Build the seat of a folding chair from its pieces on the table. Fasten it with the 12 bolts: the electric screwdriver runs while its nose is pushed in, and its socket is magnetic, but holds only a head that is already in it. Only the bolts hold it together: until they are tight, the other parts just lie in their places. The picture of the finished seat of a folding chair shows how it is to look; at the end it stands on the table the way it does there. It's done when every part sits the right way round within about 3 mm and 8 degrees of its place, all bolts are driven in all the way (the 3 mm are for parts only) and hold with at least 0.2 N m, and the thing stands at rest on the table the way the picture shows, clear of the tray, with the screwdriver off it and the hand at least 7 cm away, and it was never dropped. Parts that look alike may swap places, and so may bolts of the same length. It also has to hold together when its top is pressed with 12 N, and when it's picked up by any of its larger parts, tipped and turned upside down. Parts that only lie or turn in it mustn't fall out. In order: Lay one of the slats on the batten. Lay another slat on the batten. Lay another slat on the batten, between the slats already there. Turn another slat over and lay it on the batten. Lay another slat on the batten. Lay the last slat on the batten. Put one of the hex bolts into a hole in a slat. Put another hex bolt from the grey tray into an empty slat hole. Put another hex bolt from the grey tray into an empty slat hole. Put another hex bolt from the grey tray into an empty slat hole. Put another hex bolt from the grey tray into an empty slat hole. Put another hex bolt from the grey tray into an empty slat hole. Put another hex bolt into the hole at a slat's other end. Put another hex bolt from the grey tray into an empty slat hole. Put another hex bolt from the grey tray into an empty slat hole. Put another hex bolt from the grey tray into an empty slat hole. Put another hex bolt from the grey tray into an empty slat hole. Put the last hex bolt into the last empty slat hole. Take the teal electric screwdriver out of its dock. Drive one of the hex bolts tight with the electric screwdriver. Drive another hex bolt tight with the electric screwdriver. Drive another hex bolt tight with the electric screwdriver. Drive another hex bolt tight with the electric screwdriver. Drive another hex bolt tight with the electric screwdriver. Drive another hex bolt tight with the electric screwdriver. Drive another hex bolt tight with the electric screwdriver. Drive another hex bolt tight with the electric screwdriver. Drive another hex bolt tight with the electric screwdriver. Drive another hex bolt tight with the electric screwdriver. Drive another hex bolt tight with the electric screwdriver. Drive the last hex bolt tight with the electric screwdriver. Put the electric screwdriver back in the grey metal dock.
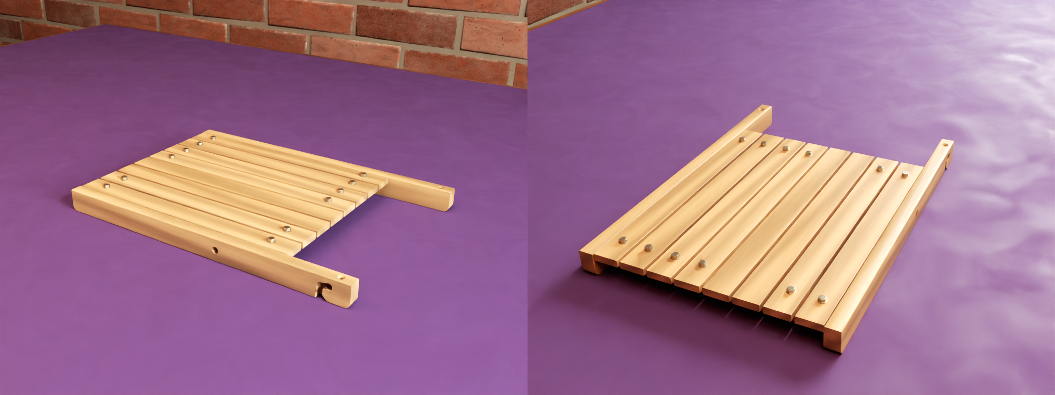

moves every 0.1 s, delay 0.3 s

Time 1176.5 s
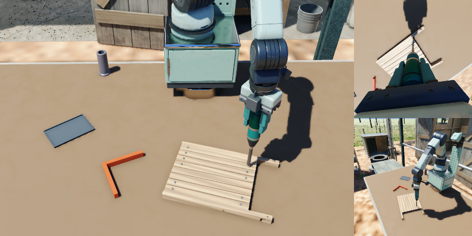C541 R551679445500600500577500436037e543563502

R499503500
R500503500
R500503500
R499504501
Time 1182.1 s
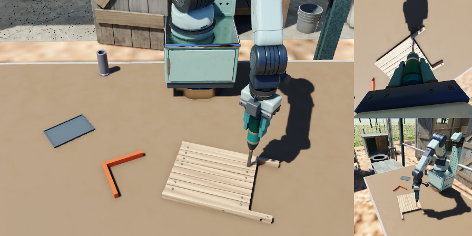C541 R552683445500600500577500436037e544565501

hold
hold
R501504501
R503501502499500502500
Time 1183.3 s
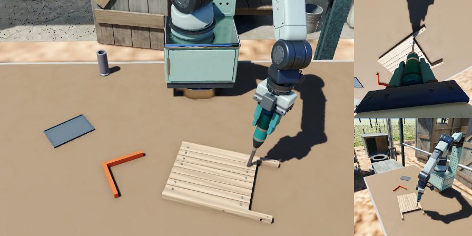C541 R559682448481598493576510435037e559568509

R513505505497500508500
R509502503498500505500
R503498501
R500494500500500500500
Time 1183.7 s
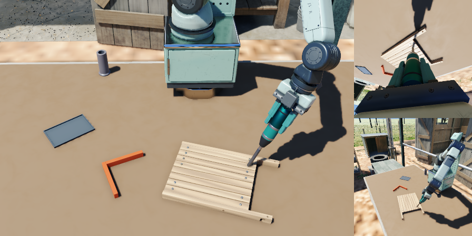C541 R567685451460590485572521434037e576578519

R498492499501500499500
R496492499501500497500
R491491498502500493500
R485489496504500488500
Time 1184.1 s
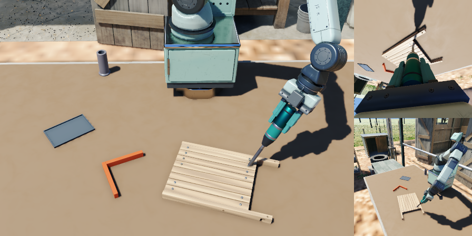C541 R569685452456588483571523434037e579580521

R480487496506500485500
R480488497506500485500
R479491498506500485500
R478494499506500484500
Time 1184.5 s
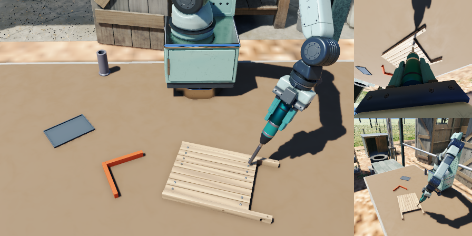C541 R565681450466593487574517434037e570572517

R481496500505500486500
R487498500504500490500
R493500500502500494500
hold
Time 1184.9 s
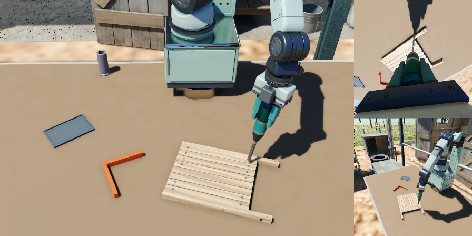C541 R556678450489599496576505436037e551562509

R499499500
hold
hold
hold
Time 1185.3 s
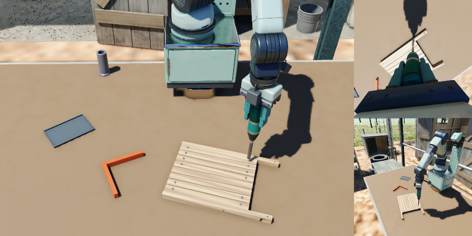C541 R552678450500600499577500436037e544561506

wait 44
R500499501
R501500501
R502501502
R502501503
R502501503
R502502502
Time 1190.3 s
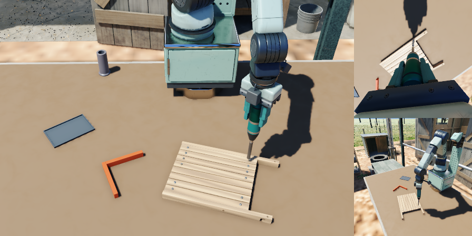C541 R552678450500600499577500436037e544561506

R502503501
R501502501
R500502500
R500502500
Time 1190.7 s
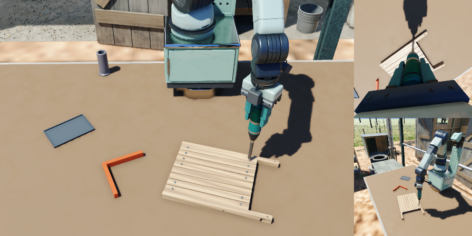C541 R553679451499600499577500436037e544561506

R500503500
R500503500
R500504500
R500504501
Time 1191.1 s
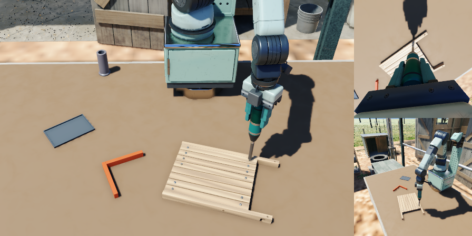C541 R553680451500600499577500436037e545561506

R500504501
R500503501
R500504501
R500504501
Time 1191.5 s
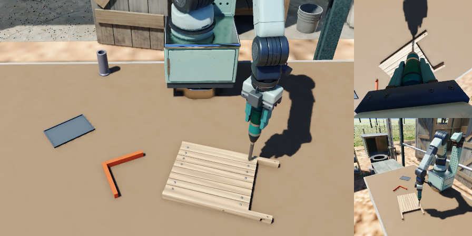C541 R553681451499600499577500436037e545562505

R500504501
hold
hold
hold
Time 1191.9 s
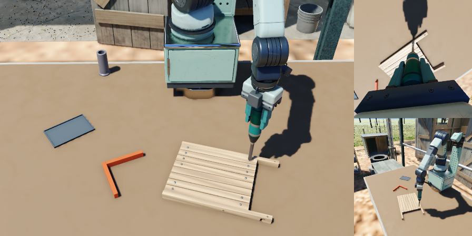C541 R553681451499600499577500436037e545562505

R500504500
hold
hold
hold
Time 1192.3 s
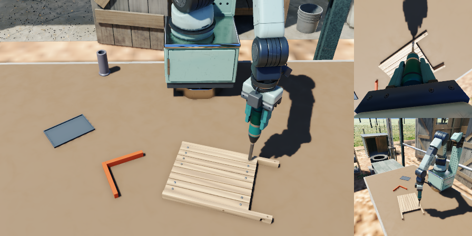C541 R553681451499600499577500436037e545562505

hold
hold
R500504500
hold
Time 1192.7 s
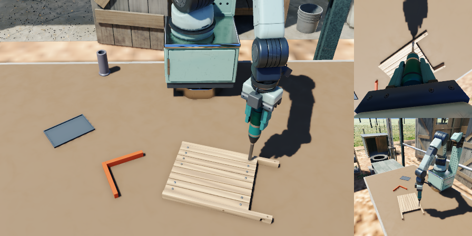C541 R553682451499600499577500436037e545562505

hold
R500504501
hold
hold
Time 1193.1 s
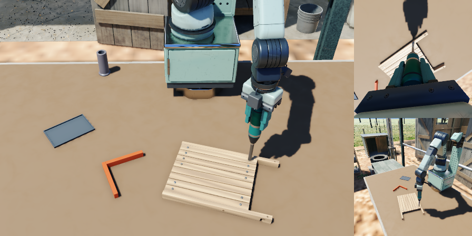C541 R553682451499600500577500436037e545562505

hold
R500504501
hold
R500504501
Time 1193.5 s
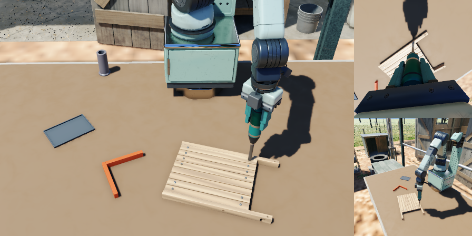C541 R553682451499600499577500436037e545562505

hold
hold
hold
R500504501
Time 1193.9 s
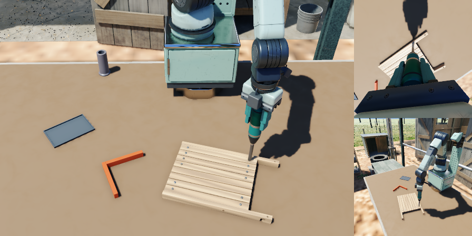C541 R553682451499600499577500436037e545562505

hold
R500505500
hold
hold
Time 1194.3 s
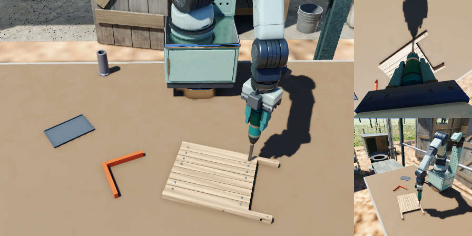C541 R553682451499600499577500436037e545562505

hold
R499504501
hold
R500505501
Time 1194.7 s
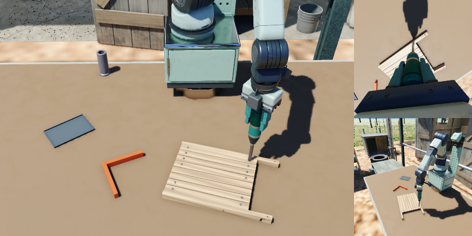C541 R553683451499600499577500436037e545563504

hold
hold
hold
hold
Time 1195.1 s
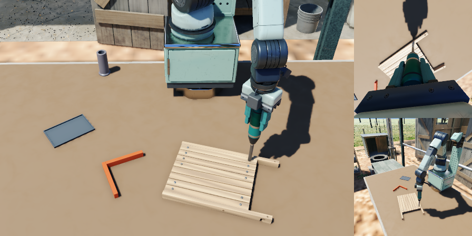C541 R553683451500600499577500436037e545563504

hold
hold
hold
hold
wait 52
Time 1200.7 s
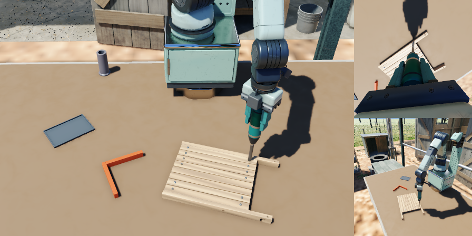C541 R553683451499600499577500436037e545563504

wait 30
R499504500
R497502500500500498500
R495500499501500496500
R490500496503500493500
R485501494504500490500
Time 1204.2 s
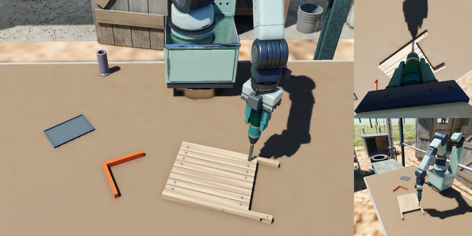C541 R553683451500600499577500436037e545563504

R481503492506500487500
R479505491506500486500
R479507492506500485500
R480508493505500486500
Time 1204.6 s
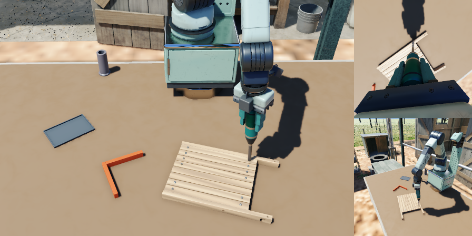C541 R549682449511599504576494436037e536562500

R483507494505500489500
R485506494504501491500
R490504496502500494500
R494500498501500498500
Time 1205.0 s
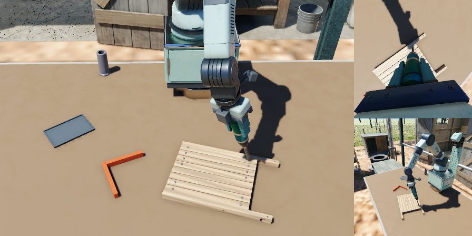C541 R540684446534593513574483435037e519567490

R498495499
R500492500
R500490501
R498489501
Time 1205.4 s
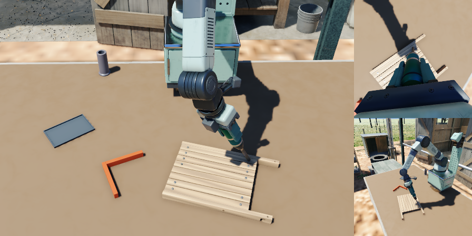C541 R536686444544588517571478433037e511571486

R492485500500500500500
R484480500500500501500
R475476501499500501500
R467474503499500502500
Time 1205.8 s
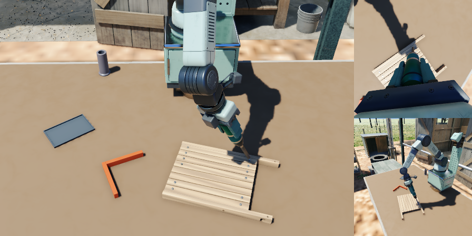C541 R535682444543589517571478433037e512569488

R462474504499500502500
R460476504499500502500
R458476505499500502500
R459476506500500503500
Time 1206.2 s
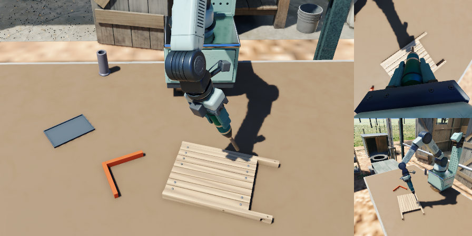C541 R525673445541590516572479434037e508563493

R456476508499500503500
R456478510499500503500
R456481513499500503500
R456484516499500503500
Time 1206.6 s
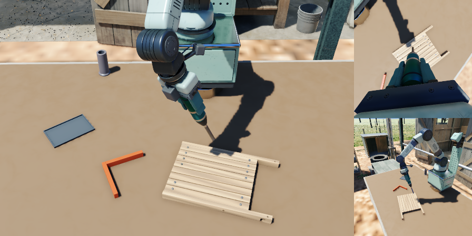C541 R507662447537592515573481434037e503558500

R455488518499500503500
R455491520499500503500
R458495522499500503500
R459497525499500504500
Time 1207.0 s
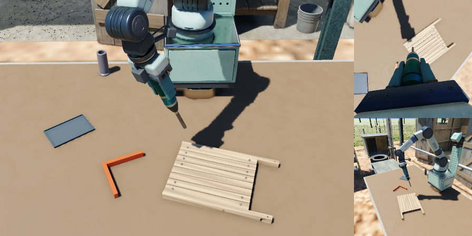C541 R488654452533593513573483434037e498554506

R460498527499499504500
R460497528498500504500
R464497530498500503500
R465497533499500503500
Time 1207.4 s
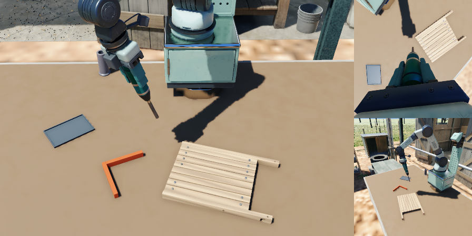C541 R469652462528595511574486435037e493552511

R468498535499500504500
R470498537499500504500
R471498540499500504500
R473497541499500503500
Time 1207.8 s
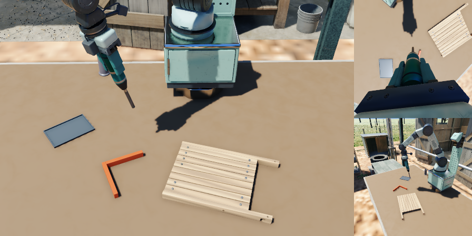C541 R453651475523597509575488435037e489550517

R475497542499500503500
R480498541499500504500
R481499543499500504500
R482499545499500503500
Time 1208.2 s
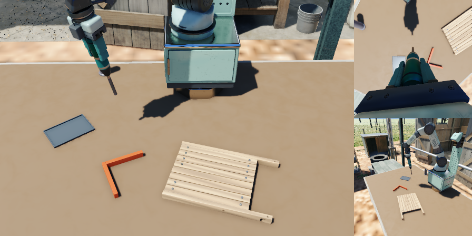C541 R440651493518598507576491435037e487548524

R485500545499500503500
R487501546499500503500
R488501545499500503500
R489502547499500503500
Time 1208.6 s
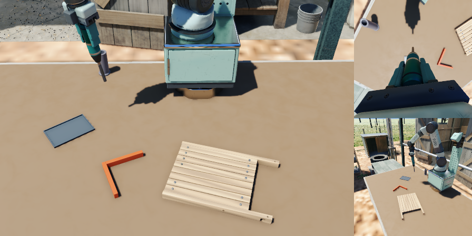C541 R431651511512599505576493436037e486545532

R491502547499500503500
R492503549499500503500
R494502548499500503500
R495501548499500503500
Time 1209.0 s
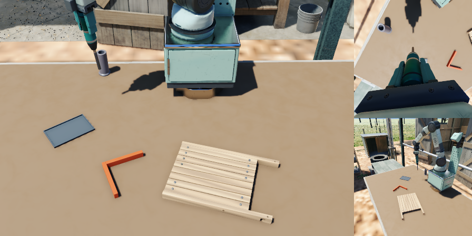C541 R426652531508600503576496436037e485544539

R497500547499500502500
R498500547500500502500
R498502541500500502500
R500504535500500502500
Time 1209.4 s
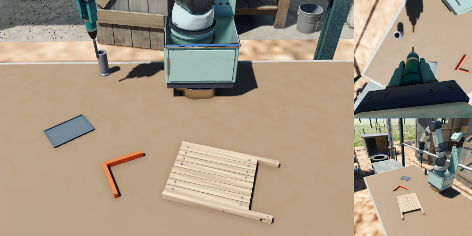C541 R423653553503600501577498436037e484543545

R500507525
R501509516500500501500
R501508507
R501505502
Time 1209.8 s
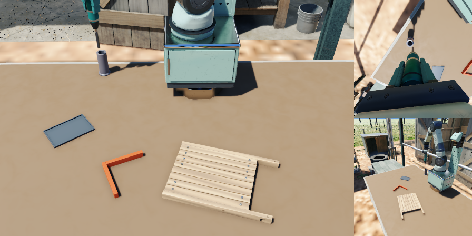C541 R422655571500600500577500436037e481544549

hold
hold
hold
hold
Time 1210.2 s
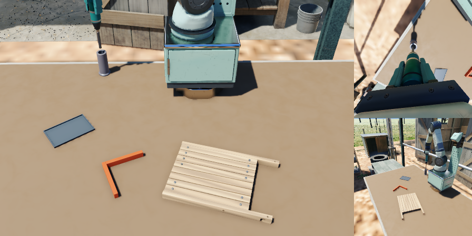C541 R422658575499600500577500436037e478545550

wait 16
R500500500
R500502499
R500507499
R500513499
R500519500
R500524501
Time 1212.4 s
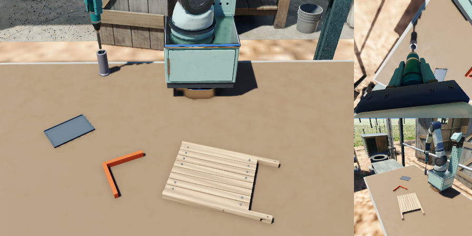C541 R422659575499600500577500436037e478545550

R500528500
R501530500
R501529501
R501526501
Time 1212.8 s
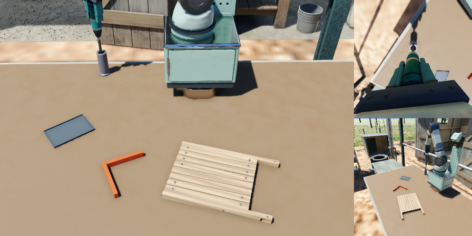C541 R422668575499600500577500436037e471548550

R500519500e484510501
R500512499
R500507500
R500505500
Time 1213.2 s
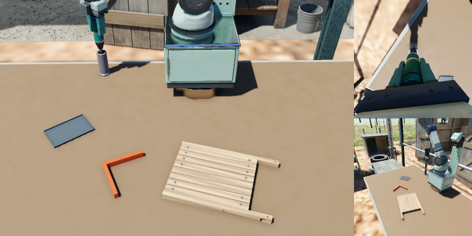C541 R422681575499600500577500436037e461554551

R500504500
R500502500
hold
hold
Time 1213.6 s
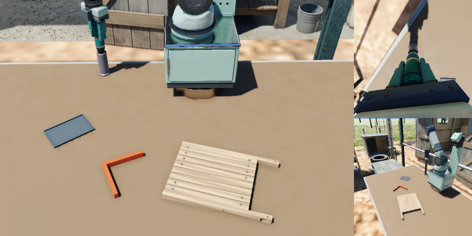C541 R422685575500600500577500436037e457556552

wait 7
R499501500500500500525
hold
hold
R500501500
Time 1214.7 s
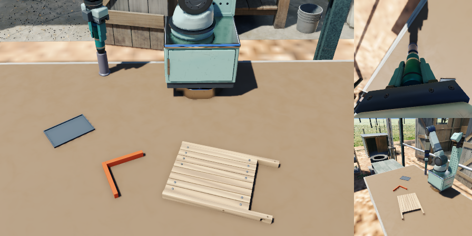C541 R423686575500600499577500436037e457556552

R501501500
hold
R500498500
R500493500
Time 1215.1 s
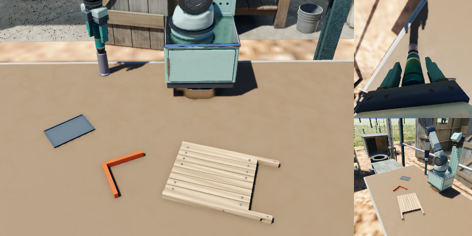C541 R422686575500600499577500436062e456557552

R500486500
R500477499
R499470499
R499465499
